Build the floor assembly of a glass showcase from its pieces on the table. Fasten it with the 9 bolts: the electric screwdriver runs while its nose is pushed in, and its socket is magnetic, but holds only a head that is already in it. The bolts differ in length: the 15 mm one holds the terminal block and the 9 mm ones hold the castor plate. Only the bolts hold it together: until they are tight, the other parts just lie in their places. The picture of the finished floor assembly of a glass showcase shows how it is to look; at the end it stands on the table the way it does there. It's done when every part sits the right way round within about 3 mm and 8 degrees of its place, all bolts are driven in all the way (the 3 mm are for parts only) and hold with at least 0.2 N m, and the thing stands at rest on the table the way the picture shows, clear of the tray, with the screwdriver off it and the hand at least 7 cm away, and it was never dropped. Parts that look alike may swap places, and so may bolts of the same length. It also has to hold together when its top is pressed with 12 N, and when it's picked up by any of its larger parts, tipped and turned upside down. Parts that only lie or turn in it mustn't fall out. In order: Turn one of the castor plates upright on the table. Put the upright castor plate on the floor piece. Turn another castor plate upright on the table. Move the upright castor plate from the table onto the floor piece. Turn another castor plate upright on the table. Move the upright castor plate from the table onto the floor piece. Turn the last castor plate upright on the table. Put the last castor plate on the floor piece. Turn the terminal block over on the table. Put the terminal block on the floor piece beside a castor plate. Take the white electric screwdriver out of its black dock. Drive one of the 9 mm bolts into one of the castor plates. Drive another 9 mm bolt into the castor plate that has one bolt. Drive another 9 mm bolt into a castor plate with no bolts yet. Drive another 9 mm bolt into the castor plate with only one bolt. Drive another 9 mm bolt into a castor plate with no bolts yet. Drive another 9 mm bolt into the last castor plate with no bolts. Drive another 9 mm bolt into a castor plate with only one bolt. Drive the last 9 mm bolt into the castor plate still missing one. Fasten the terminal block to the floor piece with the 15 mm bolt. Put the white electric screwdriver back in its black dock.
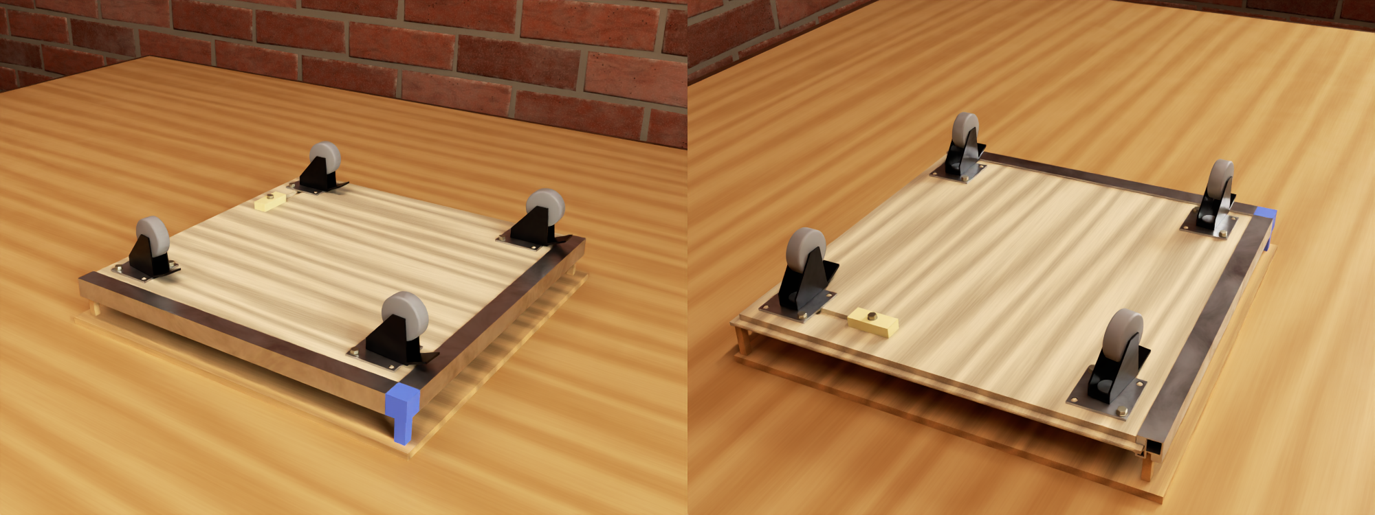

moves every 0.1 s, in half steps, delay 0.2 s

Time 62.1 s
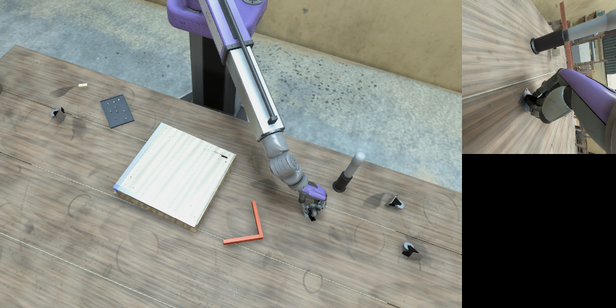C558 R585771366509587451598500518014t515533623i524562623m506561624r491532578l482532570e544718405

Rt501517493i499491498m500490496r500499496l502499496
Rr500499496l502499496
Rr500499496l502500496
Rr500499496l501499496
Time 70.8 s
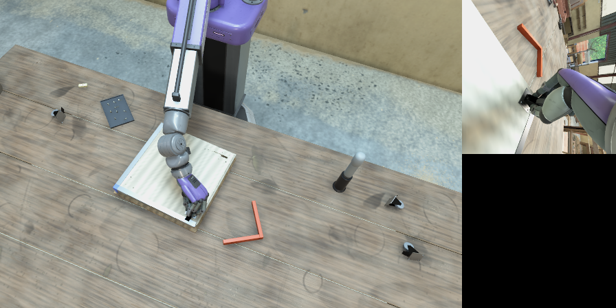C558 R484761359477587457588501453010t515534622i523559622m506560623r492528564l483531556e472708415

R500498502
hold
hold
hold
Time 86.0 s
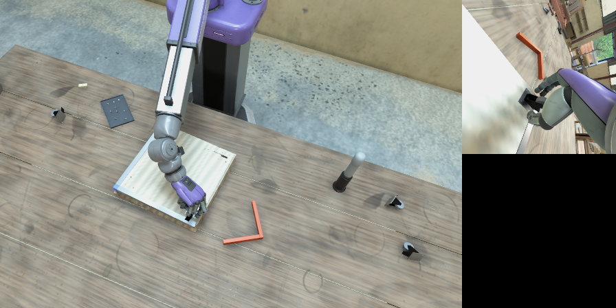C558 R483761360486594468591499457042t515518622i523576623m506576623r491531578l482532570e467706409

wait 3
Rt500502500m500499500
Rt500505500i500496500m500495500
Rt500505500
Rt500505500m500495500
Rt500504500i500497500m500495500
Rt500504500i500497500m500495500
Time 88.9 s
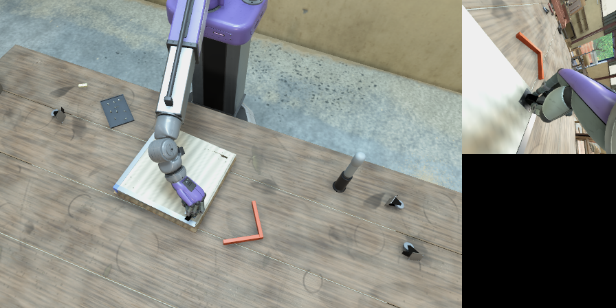C558 R483760360486594468590499457011t515537622i524562623m506562623r492529569l484530560e467705409

R500470502500502500500i498491497l500501499
Rr500500497l500501499
R500494500r500500497
R498498500500500502500i499491498
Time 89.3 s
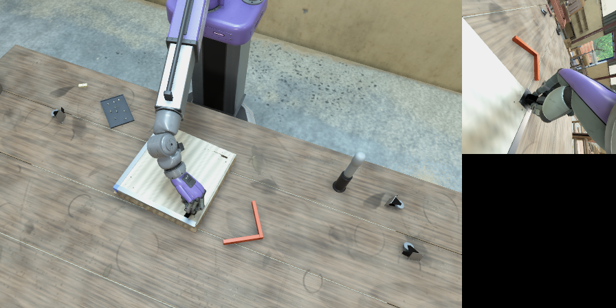C558 R483754360485594468590499457011t515537622i523562623m506562623r492528566l483531557e467700409

Rt501516493r500501498
R498496502500500500500
hold
hold
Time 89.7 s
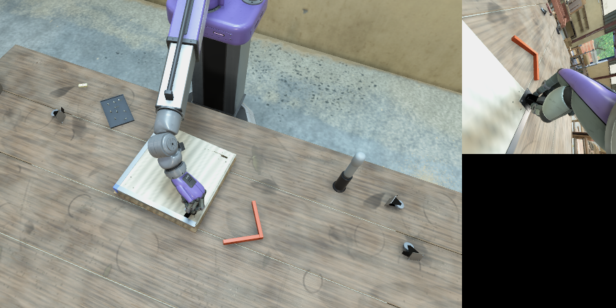C558 R483754360485594469590500457010t515537621i523563623m506562623r492529564l483531557e467700409

R500498504
hold
hold
hold
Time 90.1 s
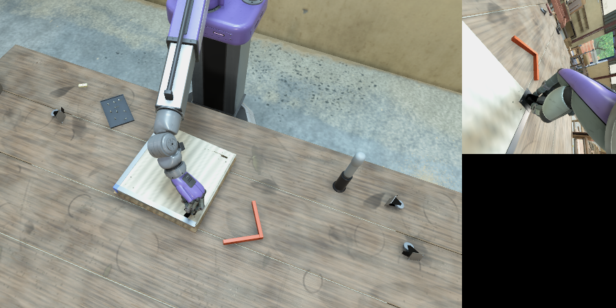C558 R483754360485594469590500457011t515537621i523562623m506562623r492529564l483531557e467700409

hold
hold
hold
hold
hold
hold
Rt501515494
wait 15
Rt500515494
hold
R498502502
R500510502500496498500t501515494m500492496
R500520504498494498500
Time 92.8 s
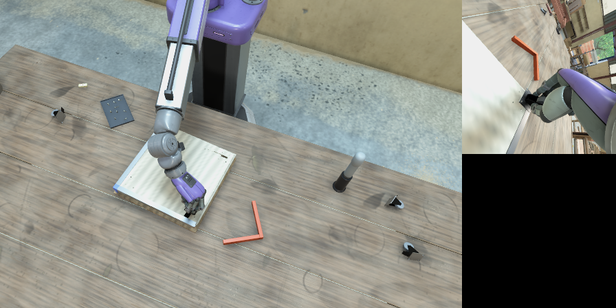C558 R483755360485594469590500457010t515537621i523562623m506562623r492529564l483531557e467701409

R498524502498494498500
R498520502m500492497
R498512502
R500506502
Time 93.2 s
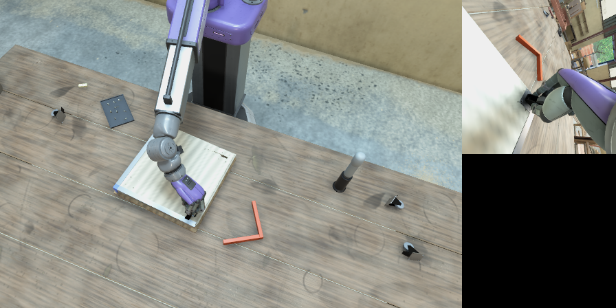C558 R483759360487594468592499460011t515537621i523562623m506562623r492529564l483531557e466705408

R500502502
R500500500500498500500
R498500500500496500500
hold
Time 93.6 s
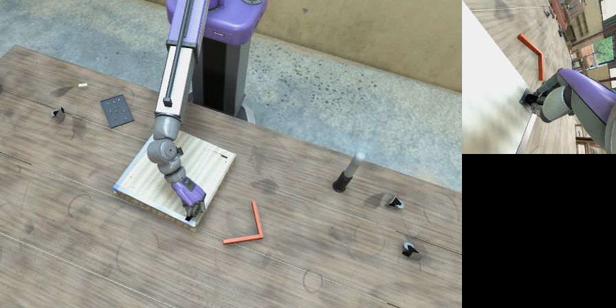C558 R484761359487594468592499461011t515537621i523562623m506563623r492529564l483531557e466706408

R498500502i499490497
R498502504500504500500
R500502504500506500500
R500500504t502515494
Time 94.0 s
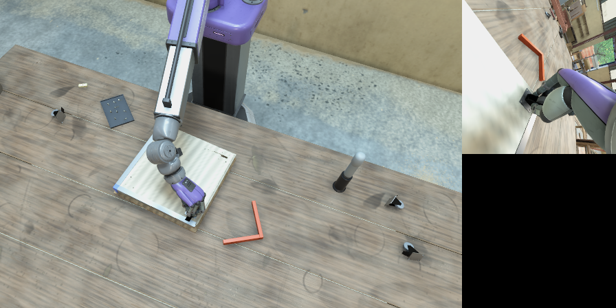C558 R483761360487594468592499461010t515537621i523562623m506562623r492529564l483531557e466707408

R498500502498498500500t502515494i499493499m500492497
R498498500
hold
Rt502514494i499492498m499493497
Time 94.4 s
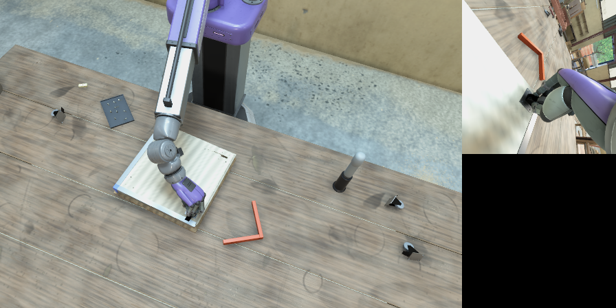C558 R483761360487594467592498460004t515540620i523560622m507559622r492529563l483531557e466707408

hold
hold
Rt502515494
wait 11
Rm500494498
hold
hold
hold
hold
hold
Rt501510496i499495499m500496498
Rt500502500i500499500m500499500
Rt500499500i500501500m500501500
hold
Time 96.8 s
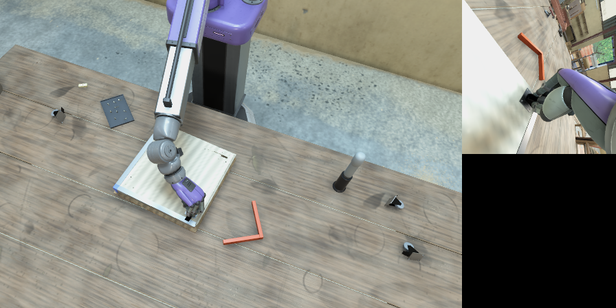C558 R483761359487594467592498460005t515539621i523559622m507559622r492529563l483531557e466707408

Rt500500499i500501500m500501500
Rt500500499i500501500m500501500
Rt500497500i500504501m500504500
Rt500490500i500507500m500508500r500500506l500500505
Rt500486501i500510500m500511500r500501508l499500507
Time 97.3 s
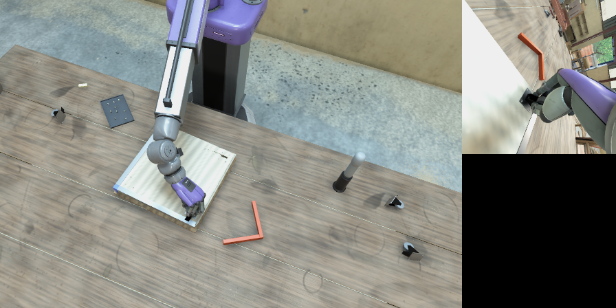C558 R483761359487594467592498460010t515537621i523562623m507562622r492529563l483531557e466707408

Rt500486501i500511500m500512501r499501510l499500509
Rt500490501r499502508l499501508
Ri500505499m500504500r499501506l500501506
Rr500501504l500501504
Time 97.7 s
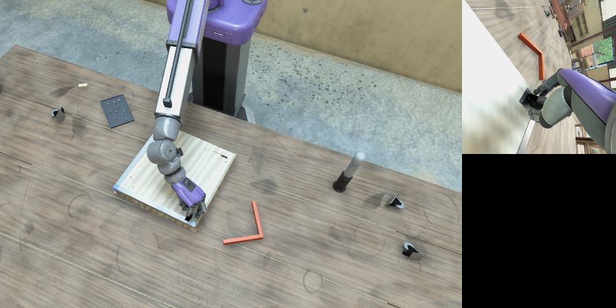C558 R483761359487594467592498460038t515522622i523574623m507575623r491530574l482531567e466707408

hold
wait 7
R500492504
R500486504
R499476506
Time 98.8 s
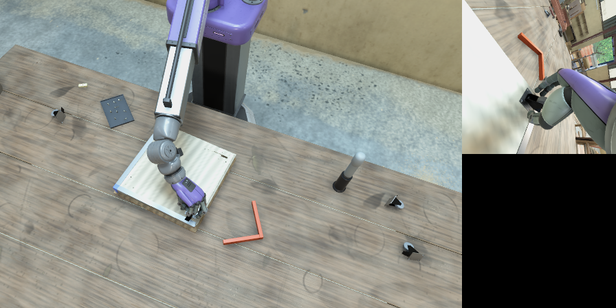C558 R483761359487594467592498460042t515519622i523576623m507576623r491531578l482532570e466707408

R499466508
R501456510
R498452504
R491452493
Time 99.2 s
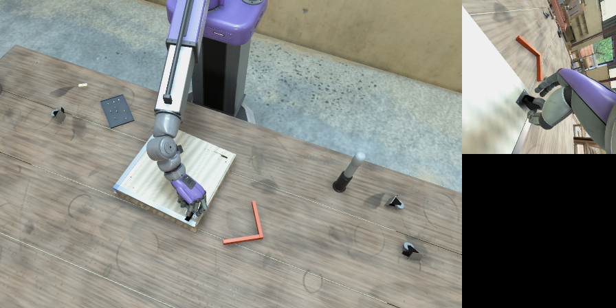C558 R484756360487594467592498460042t515519622i523576623m507576623r491531578l482532570e466701410

R483456483
R485466483
R489476487
hold
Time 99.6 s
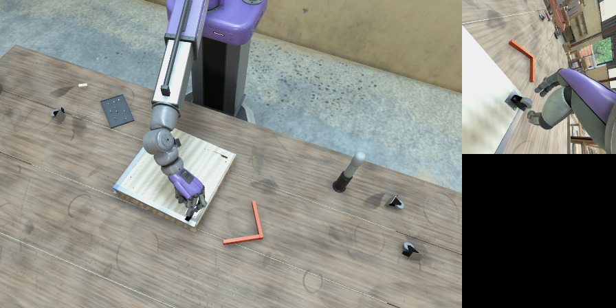C558 R482747358487594467592499460042t515519622i523576623m507576623r491531578l482532570e464694407

hold
R500498502
hold
hold
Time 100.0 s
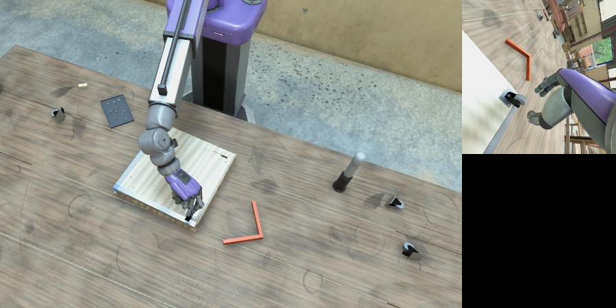C558 R481745357487594467592498460042t515519622i523576623m507576623r491531578l482532570e464693406

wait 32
Rt500499500i500501500m500499500
Rt500493501i499508500m499491497
Rt500483502i496518499m498475487
Rt500479501i495523497m499470478
Rt501480499i495519496m501472470
Rt500486498i495510497m502484477
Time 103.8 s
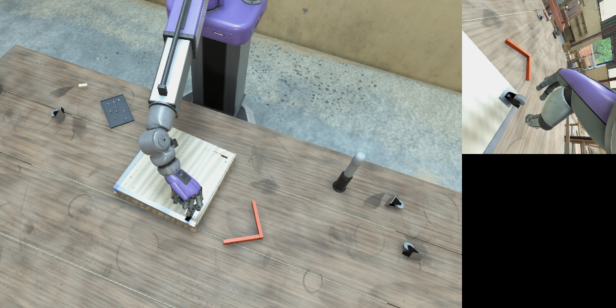C558 R481745357487594467592498460053t515504624i520593622m505553611r491531578l482532570e464693406

Rm501493488
Rt500496499m500498495
hold
hold
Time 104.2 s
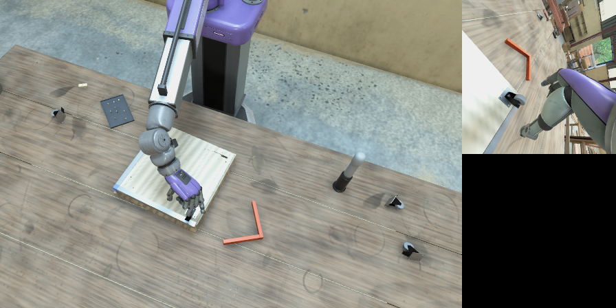C558 R481745357487594467592498460065t515490622i515603619m506537588r491531578l482532570e464693406

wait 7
R502496504502502498500t500504500i500497501
R510494505506506497500t500507500i500494502
R517490507510512497500t500510500i500492502
R527484510516520495500t500510500i500490502
R533482513521526494500t500511500i500490502
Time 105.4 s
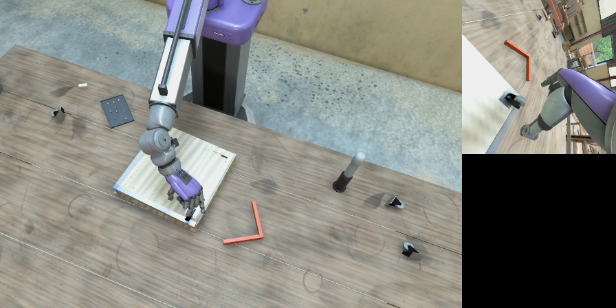C558 R482744357488595471590498457057t515495622i515599620m506537587r491531578l482532570e466692406

R535480513521530494500t500511500i500494501
R537478513521530494500t500510500i500495501
R537478513521530494500t500508500i500494501
R537480515518532496500t500506500i500491501
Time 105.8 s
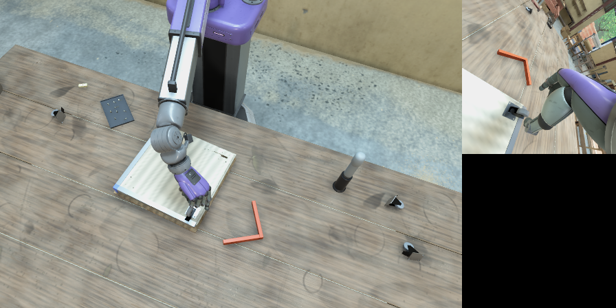C558 R490741360488598487580502440039t515509622i515588622m506537587r491531578l482532570e474687405

R535482515516534495500t500504500i500492500
R535482515516534495500t500495500i500495500m500500499
R535480515514534497500t500503499i500490499m500498496r500499497l501500497
R535480515512534497500t501513498i501482498r500499496l501499496
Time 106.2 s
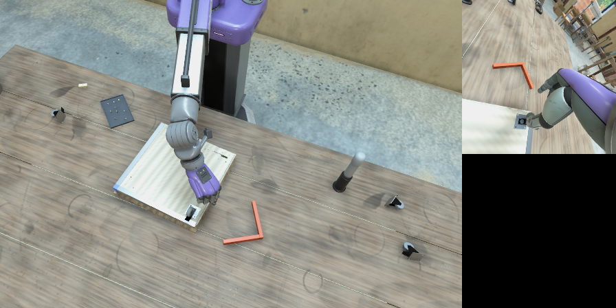C558 R498738363490599504564509424027t515516622i516579623m506537587r491531578l482532570e483682406

R535480517512536497500t501517497i501482498m500498496r500499496l501499496
R535480517510536497500t499499501i499508501m500501503r500501502l499501502
R537482515508536497500m500501503l499501503
R539482515508536497500i499514501
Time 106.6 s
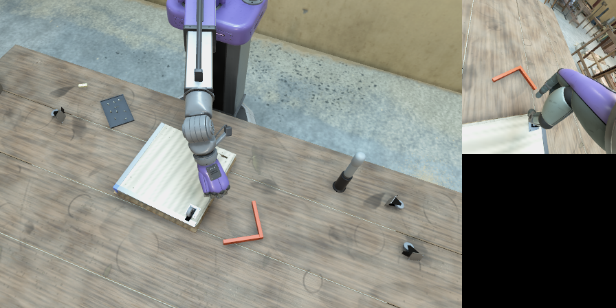C558 R506734367495599516542516411006t516527620i516561621m506535583r491530574l483531567e493678408

R537482515506536499500t500496500m500501501l500500502
R537480515504536498500r500500501
R537482517504536496500
R535482517502538496500
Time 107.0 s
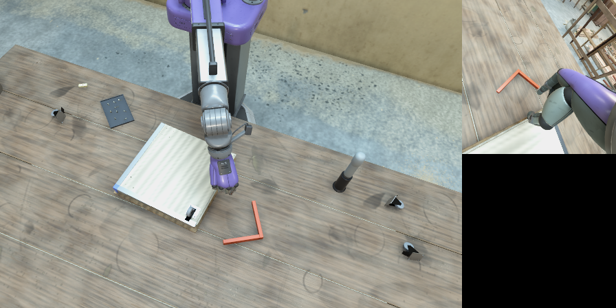C558 R514730370502598521517521404024t515518622i515577623m506536586r491532577l482532570e503674411

R535482519500538498500
R535482519498536498500
R535482519496536498500
R535482517496538496500
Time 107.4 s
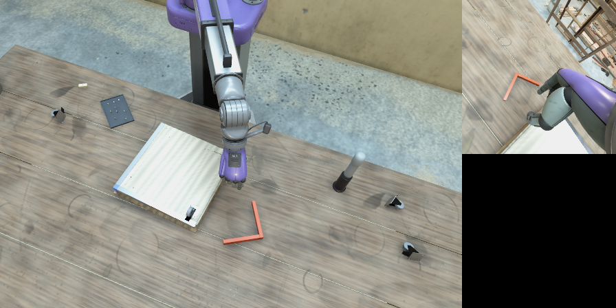C558 R522727373510597521490522403025t515517622i515578623m506536587r491531578l482532571e512671416

R535484517494538496500
R535486519492536495500
R534484521492536495500
R534482521490536495500
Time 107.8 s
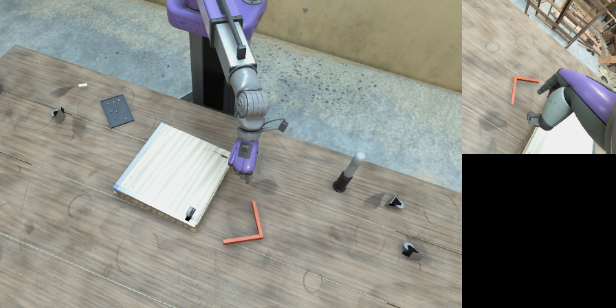C558 R530724376518598513464519409025t515517622i515578623m506536587r491531578l482532571e522670422

R535482519488534495500
R535482519489534493500
R535482519487534493500
R535484519485532493500
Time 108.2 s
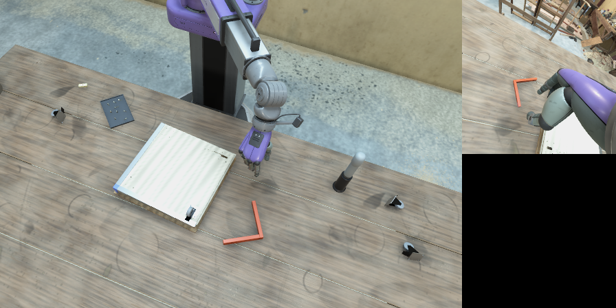C558 R538720380523597500442514420025t515517622i515578623m506536587r491531578l482532571e532668429

R536484521485532493500
R534484521483532491500
R534486521481532490500
R532488521481530490500
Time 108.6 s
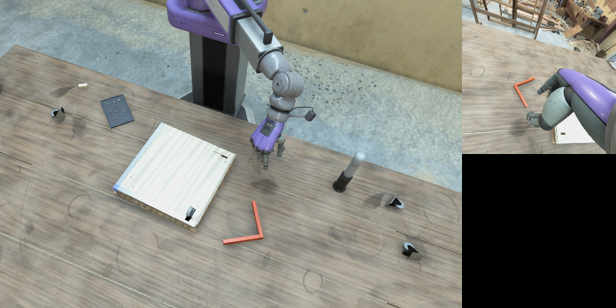C558 R546717383527595483424510435025t515517622i515578623m506536587r491531578l482532571e541668436

R532486521481530488500
R532484523479528488500
R534484523477526488500
R536484521477526486500
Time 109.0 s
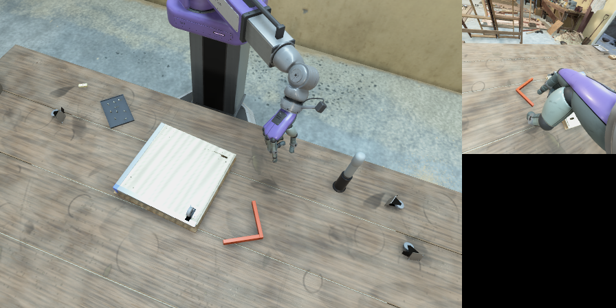C558 R553714387528589463412508453025t515517622i515578623m506536587r491531578l482532571e550669444

R535484519477526486500
R533486519477526486500
R535486519475524484500
R535488519475522484500
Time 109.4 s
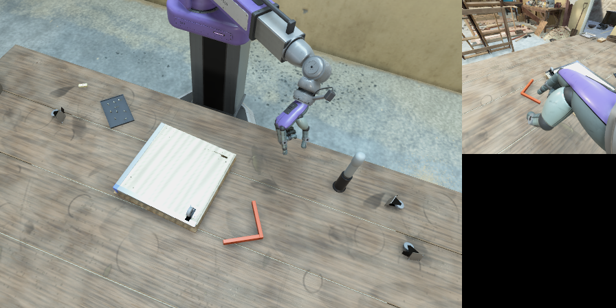C558 R561710390526578443405510470025t515517622i515578623m506536587r491531578l482532571e559671451

R533488517475520484500
R529490514477518486500
R521492512483512489500
R511494507489508493500
